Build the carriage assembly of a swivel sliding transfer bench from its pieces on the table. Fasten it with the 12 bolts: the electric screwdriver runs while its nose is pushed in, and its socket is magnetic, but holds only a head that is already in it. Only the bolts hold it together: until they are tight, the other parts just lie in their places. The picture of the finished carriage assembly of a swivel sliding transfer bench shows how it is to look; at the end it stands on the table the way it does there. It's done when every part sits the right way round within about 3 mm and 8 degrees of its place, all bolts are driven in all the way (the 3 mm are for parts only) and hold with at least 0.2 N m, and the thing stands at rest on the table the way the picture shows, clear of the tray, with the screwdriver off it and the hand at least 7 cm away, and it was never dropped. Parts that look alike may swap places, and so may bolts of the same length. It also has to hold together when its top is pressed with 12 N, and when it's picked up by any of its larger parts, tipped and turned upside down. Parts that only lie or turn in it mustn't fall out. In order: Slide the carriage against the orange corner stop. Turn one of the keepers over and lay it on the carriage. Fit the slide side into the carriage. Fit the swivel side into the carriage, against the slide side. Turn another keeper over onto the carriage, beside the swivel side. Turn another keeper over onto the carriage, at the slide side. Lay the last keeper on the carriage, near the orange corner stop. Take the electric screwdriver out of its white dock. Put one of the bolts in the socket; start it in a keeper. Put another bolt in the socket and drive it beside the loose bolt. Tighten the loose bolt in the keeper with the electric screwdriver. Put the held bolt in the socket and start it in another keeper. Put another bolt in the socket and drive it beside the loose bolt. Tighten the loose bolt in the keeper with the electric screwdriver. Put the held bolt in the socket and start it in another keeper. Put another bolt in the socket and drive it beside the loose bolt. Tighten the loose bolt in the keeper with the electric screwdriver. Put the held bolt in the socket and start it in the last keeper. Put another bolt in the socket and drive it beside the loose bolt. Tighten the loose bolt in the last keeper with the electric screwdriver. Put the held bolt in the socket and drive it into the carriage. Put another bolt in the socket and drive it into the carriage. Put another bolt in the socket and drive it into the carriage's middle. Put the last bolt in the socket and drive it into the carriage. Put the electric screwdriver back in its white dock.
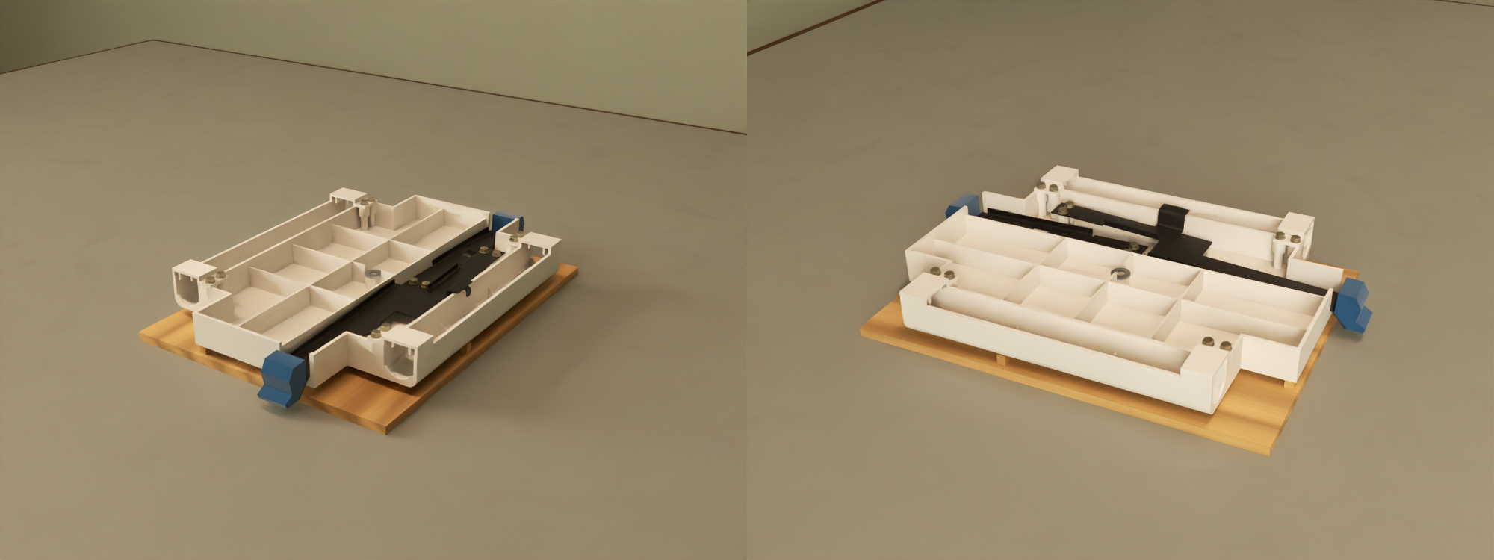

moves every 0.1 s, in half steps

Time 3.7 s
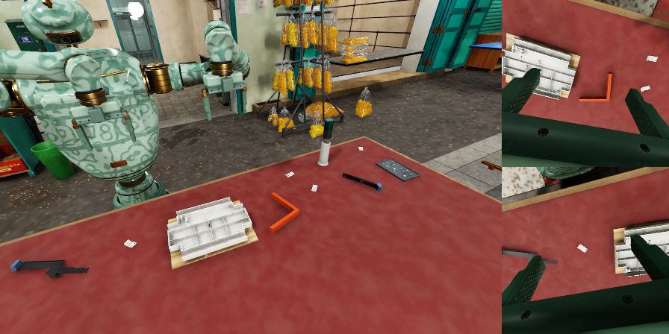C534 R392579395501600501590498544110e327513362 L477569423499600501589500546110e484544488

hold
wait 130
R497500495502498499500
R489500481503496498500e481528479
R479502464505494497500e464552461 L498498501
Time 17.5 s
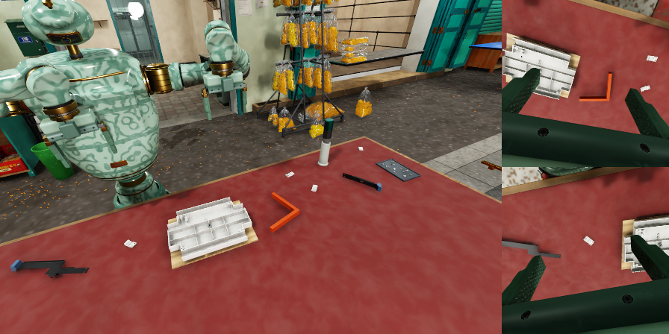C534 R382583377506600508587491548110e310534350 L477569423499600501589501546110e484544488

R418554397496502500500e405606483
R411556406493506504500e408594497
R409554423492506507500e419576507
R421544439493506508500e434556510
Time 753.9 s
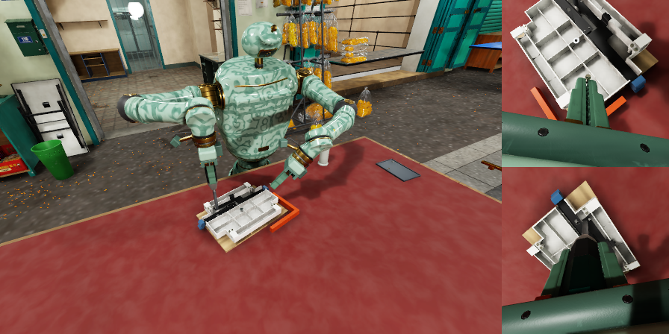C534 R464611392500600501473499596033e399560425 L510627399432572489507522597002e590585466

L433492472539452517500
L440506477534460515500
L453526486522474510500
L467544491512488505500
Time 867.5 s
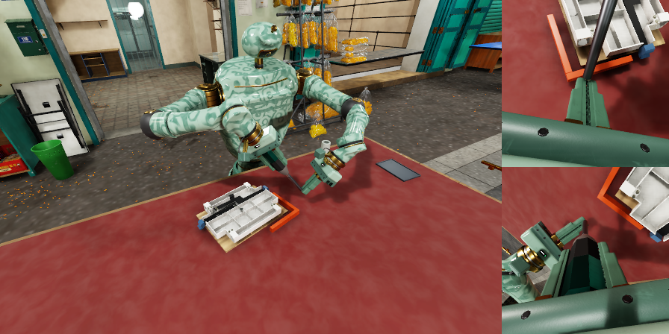C534 R518601394555583510417553519033e420569412 L538631397435575488480498598002e599586471

R499498503518526503500
R499500503518528503500e497488502
R499498503520528502500
R499498503520528502500
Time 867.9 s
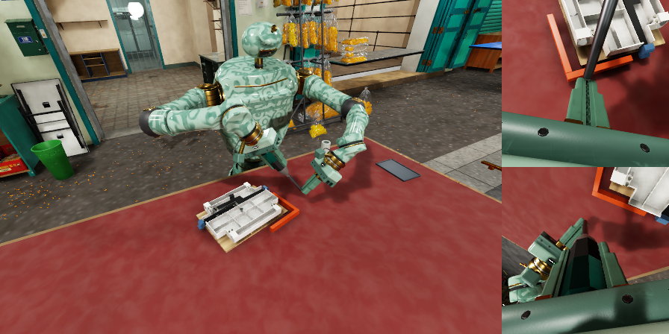C534 R518601395556582511423546543033e420567412 L538631397435575488480498598002e599586471

R500498500518528503500
R500498500518528503500
R501496502521530504500
R499496503519530505500
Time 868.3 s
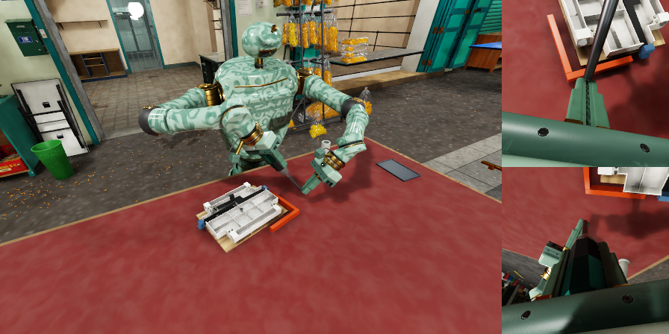C534 R518601395556582511432537563033e420566413 L538631397435575488480498598002e599586471

R499498503518528503500
R498498501518528503500
R500496500518528503500
R500496500518528503500
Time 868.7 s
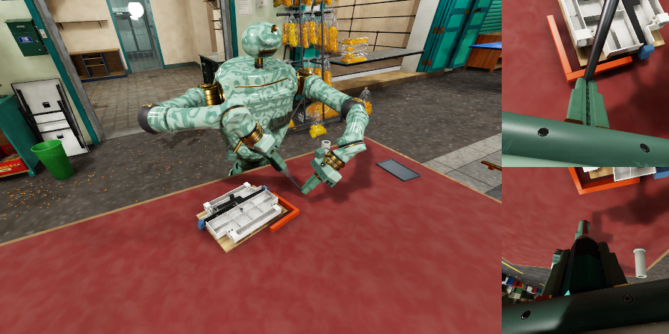C534 R519601395556582511449523583033e419564413 L538631397435575488480498598001e599586471

R500496500518528503500e501486502
R500496500520530502500
R499496503518526503500
R501496502513520502500
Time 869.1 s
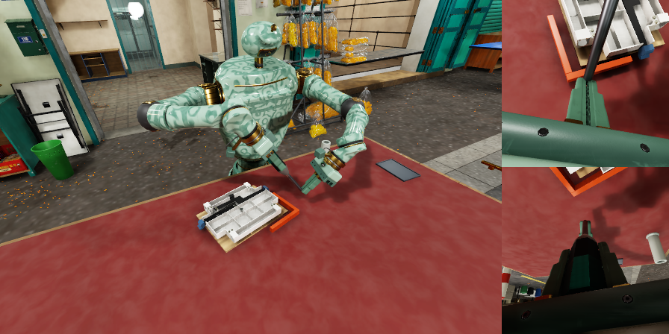C534 R520600394556582512468508594033e420562413 L538631397435575488480498598002e599585471

R501496502508514502500
R498496501
R497496502
R496496500
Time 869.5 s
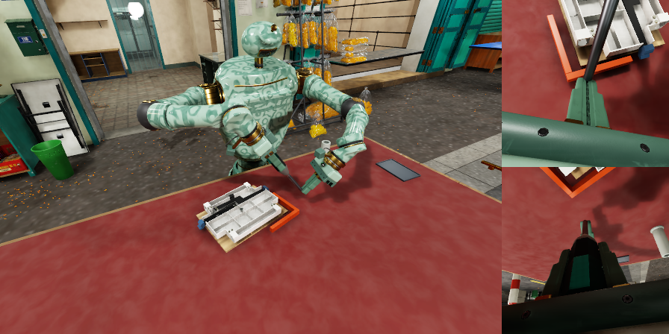C534 R520600394556582512474504596033e420562413 L538631397435575488480498598001e599585471

hold
hold
hold
hold
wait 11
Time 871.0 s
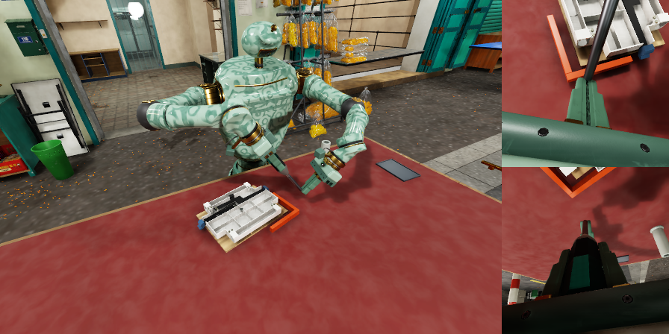C534 R520600394556582512473504596033e419562413 L538631397435575488480498598001e599585471

L501500502500500500515
L501500502500500500508
hold
R499496503
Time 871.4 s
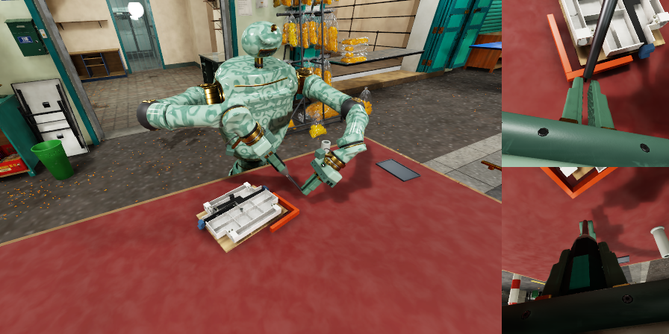C534 R519600394556582511474505596033e419562413 L538631397435575488480498598009e599586471

R497494502
R492492502 L499500503
R483488503499500503500 L501502502
R465488504498500513500 L504504502
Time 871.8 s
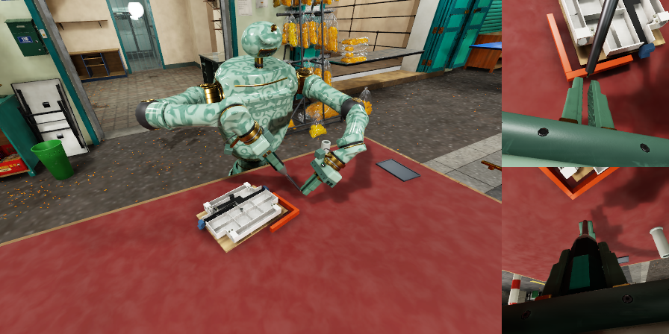C534 R517599394555583511474505596033e418561414 L539632397435575488480498598009e599586471

R445490509497500523500 L509506504
R423494514496500533500 L516508507
R406498517492500542500 L522508510500500500503
R397502518492500546500e477462520 L529504514500500500503
